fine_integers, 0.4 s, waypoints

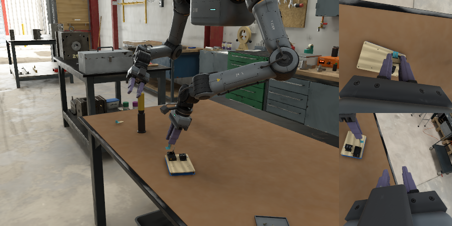R 404 -74 264, 48 61 -63, 85 -16 50, 34. L 354 174 117, 24 -26 -94, -18 -96 22, 21. Base. Camera 944 1217 594, -47 -84 -29, -87 49 1
40430,-7363,26432,-19174,-19732,-13093,3428,35356,17366,11679,28624,-2139,3842,2057,0,0,0

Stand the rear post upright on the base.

46357,-12470,20967,-21857,-20997,-10235,3428,36133,21448,8369,30144,-5543,3948,1261,15,14,0
